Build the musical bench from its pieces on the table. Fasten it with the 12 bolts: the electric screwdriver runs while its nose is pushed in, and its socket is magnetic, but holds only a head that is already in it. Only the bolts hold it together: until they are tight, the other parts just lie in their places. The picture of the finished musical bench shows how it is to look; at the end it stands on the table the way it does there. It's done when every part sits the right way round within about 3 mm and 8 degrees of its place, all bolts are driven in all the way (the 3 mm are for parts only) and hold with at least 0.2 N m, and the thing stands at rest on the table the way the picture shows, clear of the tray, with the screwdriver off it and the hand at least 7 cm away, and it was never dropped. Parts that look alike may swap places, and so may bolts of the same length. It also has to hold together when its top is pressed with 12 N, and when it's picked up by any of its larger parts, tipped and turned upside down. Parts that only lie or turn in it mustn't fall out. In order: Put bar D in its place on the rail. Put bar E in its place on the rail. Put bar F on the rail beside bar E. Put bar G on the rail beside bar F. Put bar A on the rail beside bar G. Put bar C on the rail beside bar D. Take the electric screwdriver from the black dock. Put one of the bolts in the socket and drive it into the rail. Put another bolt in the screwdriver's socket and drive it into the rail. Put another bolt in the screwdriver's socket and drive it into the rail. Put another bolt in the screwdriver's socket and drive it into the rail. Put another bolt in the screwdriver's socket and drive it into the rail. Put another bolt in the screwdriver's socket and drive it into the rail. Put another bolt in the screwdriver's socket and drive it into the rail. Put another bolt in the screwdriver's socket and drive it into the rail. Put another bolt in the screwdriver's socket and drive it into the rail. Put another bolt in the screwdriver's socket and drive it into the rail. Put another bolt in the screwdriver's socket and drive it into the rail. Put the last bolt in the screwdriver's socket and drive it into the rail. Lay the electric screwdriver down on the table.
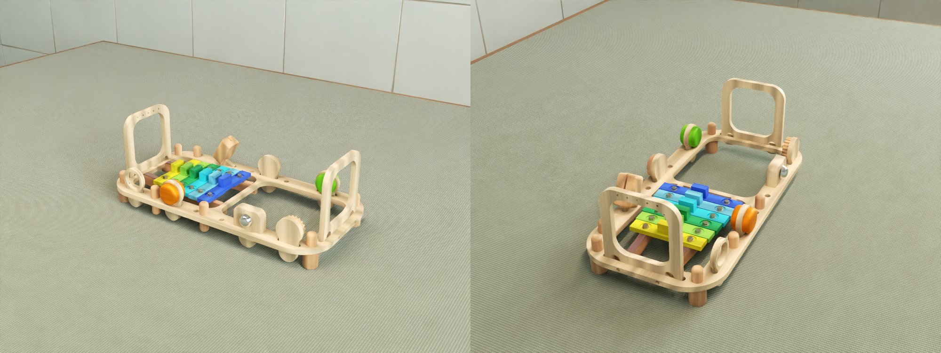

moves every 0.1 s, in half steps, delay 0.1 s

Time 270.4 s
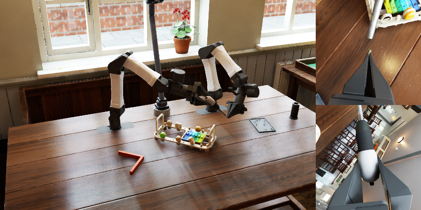C526 R567675635596509472527433569034 L592713650455572447433511573002

L496488495522532521500
L494488493521532523500
L494486493520532526500
L494486493517528524500
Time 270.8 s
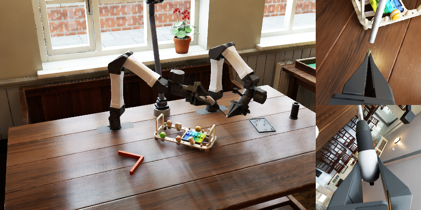C526 R567675636596509472526433569034 L591710649436569466447493585002

L496488495512524522500
L497494497508516514500
hold
hold
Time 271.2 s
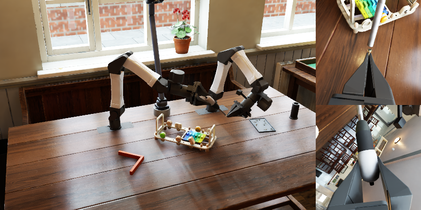C526 R567675636596509472526433569034 L590708648425563479459481589002

hold
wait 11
L499500498500502500500
L501498496497502503500
L501496496493502506500
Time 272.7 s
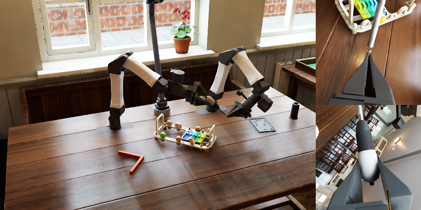C526 R567675636596509472526433569034 L590708648424562480460480590002

L496492495493504504500
L495490495
L496492495
L497494497
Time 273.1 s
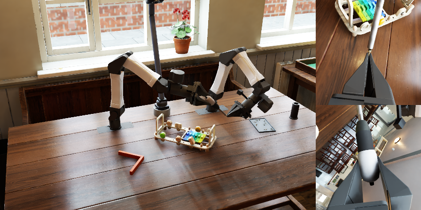C526 R567675636596509472526433569034 L590707647423560480462482591002

R502436499 L497494497498500501500
R502438501 L497494497
R502440501495498481500 L497492497499500502500
R502444499
R504446505497498482500 L495492497
R504446505497498482500 L493496498499498504500
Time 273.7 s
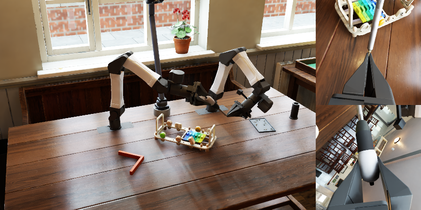C526 R567675636596509473526433570034 L589707647423560480462483591002

R504448505 L491496498
R504450505497496482500 L491496496
R504450507 L491494496497500505500
R505450511
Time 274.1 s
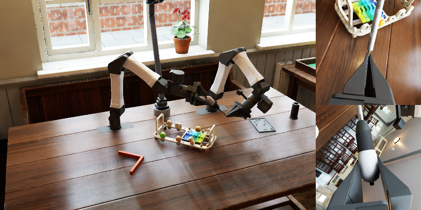C526 R567675636596509473525433570034 L589707647422560479462483591002

R507450510503500487500 L491492498499496496500
R510450512509506489500 L492494500498490484500
R511450511516512491500 L492494500494486472500
R512448513519514493500 L492492500491482467500
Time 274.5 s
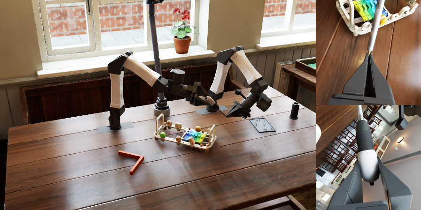C526 R567675636594513469531430565034 L589708647430567476457487590002

R513452511521516494500 L493490498487476475500
R516456512524518496500 L495488495481474484500
R516460512524518497500 L494488493476474490500
R516462512526518497500 L492490494475476492500
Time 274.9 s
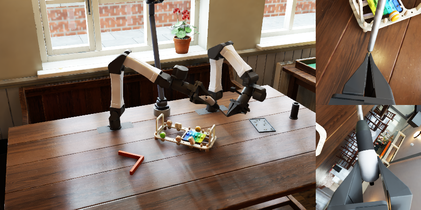C526 R567675636588524458544426550034 L590709647447576462444503583002

R516464512526518497500 L490490494473476493500
R518466514526518497500 L491490496473476493500
R518466514526518497500 L493488496473476493500
R518466512524516496500 L492488494473478493500
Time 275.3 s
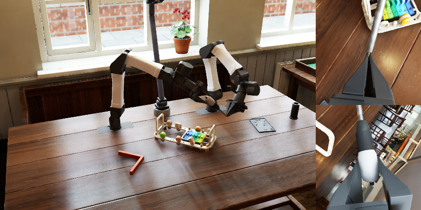C526 R567676636580535452555424535034 L590711647459575447435516574002

R515468510519512495500 L492484492478486496500
R515472510
R514466506505502488500 L491486496492500502500
R514458504500500485500 L494492500497502503500
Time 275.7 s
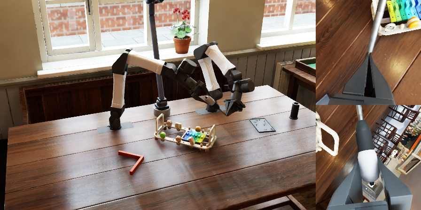C526 R567676635574543448560423522034 L590710646468572438429525565002

R515454502500500484500 L498498501499500502500
R517452501499502482500 L503506503
R517450501 L504510505501500502500
L506512507
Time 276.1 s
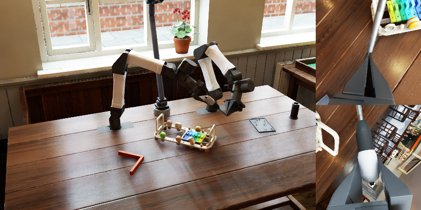C526 R567676635574543448560423522034 L590711647468571438428525565002

hold
L507510504
hold
hold
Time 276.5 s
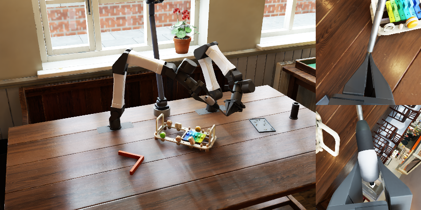C526 R567676635574543448560423522034 L590711647467570437429525566002

hold
hold
hold
hold
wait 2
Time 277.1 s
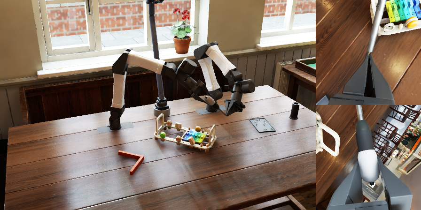C526 R567676635574543448561423522034 L590711647467571437429525566002

hold
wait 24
R516444498 L505508503502498499514
R514440498498502478500 L500500500502500499509
R515440500497500476500 L498496499500502500500
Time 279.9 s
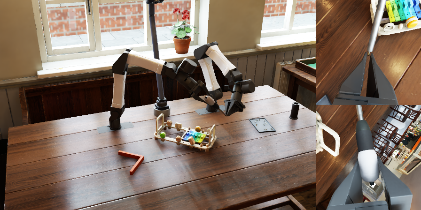C526 R567676635574543448561423522034 L590711647466570437429525566011

L498496499
R513440501 L501496498
L502492501
L505490505499500498500
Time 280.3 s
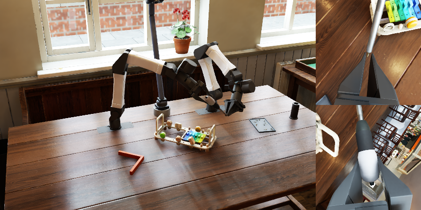C526 R567676635574543448560423522034 L590711647466570438429524566011

L509486510
L521486515499500498500
R507434494497500480500 L534490519504506493500
R502428491495498483500 L549496520511512487500
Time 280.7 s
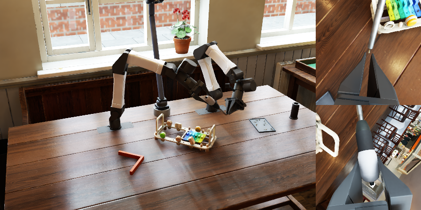C526 R567676635574543448560423522034 L593709650467572438430525567011

R498426492489492489500 L566504513518522476500
R497426490482484497500 L581512507524530466500
R498434494474472509500 L591522500531540460500
R499440498467464517500 L601530497534546457500
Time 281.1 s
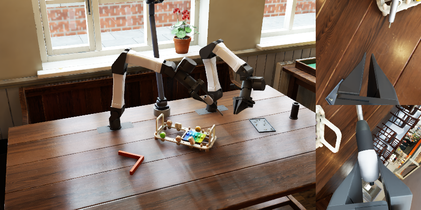C526 R564674634574547452565432534034 L605710651471584454446526580011

R501446502463456523500 L607536497536550459500
R497452505461450525500 L610540501537552463500
R493456504462446527500 L607544504538554466500
R490456503461446525500 L602546507538554471500
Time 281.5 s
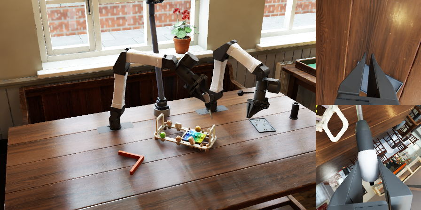C526 R561673636574557464564458565034 L623715652482596481479515597011

R490454503461444523500 L596546511537552475500
R490458501462444519500 L586546511532548481500
R492474500467448515500 L569542508525538485500
R493490498474456509500 L550538507518528489500
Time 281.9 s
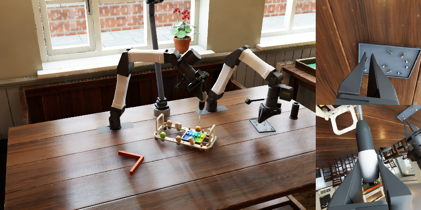C526 R558673637572565476546482587034 L637722654490599503506498600011

R498502494480468501500 L530530502510516493500
R504504493486480494500 L516524498
R506508492
R506502492
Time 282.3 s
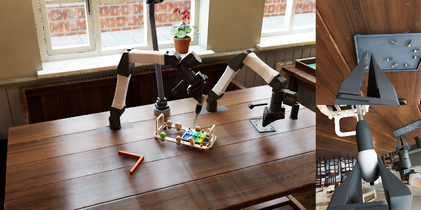C526 R555678636570569483530493595034 L641726655494599510514491599011

R510488491
R512476492
R514466492
hold
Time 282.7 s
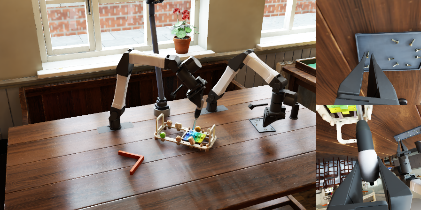C526 R555683636570570483530493595034 L642726655495599510514491599011

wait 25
R513462494
R512464492
R512466490
R514470492494500485500
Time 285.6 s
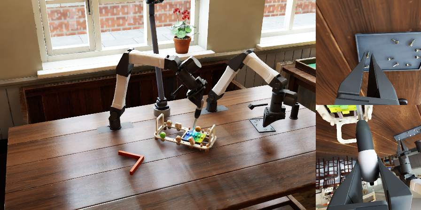C526 R555683636570570483530493595034 L642726655495599510514491599011

R515470494
R514470492
hold
R513466494
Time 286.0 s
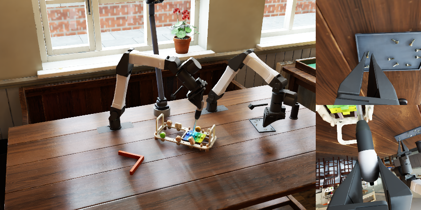C526 R555684635570569483530494595034 L642727655495599510514491599011

hold
R513468494
R513468494
R512468492
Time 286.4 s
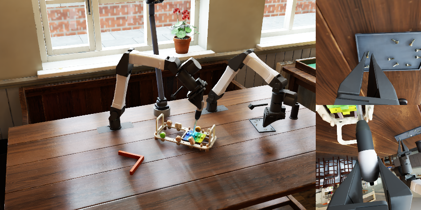C526 R555685635570569483530494595034 L642727655495599510514491599011

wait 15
R512464492
hold
R510464493496500485500
R507464494495500481500
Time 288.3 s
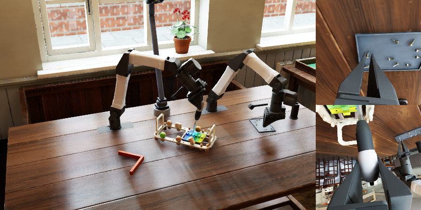C526 R555685635570569483530494595034 L642727655495599510514491599011

R503464497492500479500
R501464498492500477500
R503464495492500479500
R503464497492500479500
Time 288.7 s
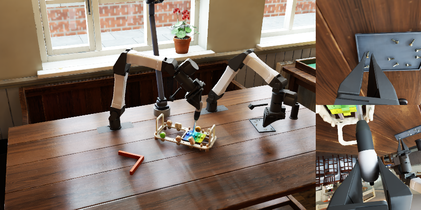C526 R553685635573566482530493595034 L642727655495599510514491599011

hold
R510464497
R513466496
hold
R514466492
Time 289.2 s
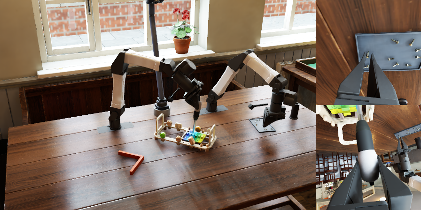C526 R552685636574564482529493595034 L642727655495599510514491599011

R518466491
hold
R517468493
R511472495
R503478497
R498482499494500485500
R494486500494500485500
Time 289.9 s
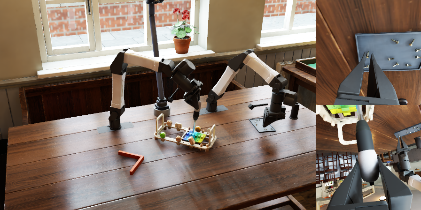C526 R551685636576563481529493595034 L642727655495599510514491599011

R490488501494500485500
R487492499494500485500
R487494504494500485500
R485496504494500485500
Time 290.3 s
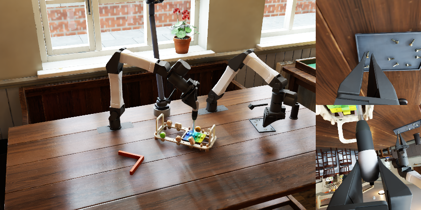C526 R549685637580557480529493596034 L642727655495599510514491599011

R484498500494500487500
R486498502495500489500
hold
R495500497498500494500
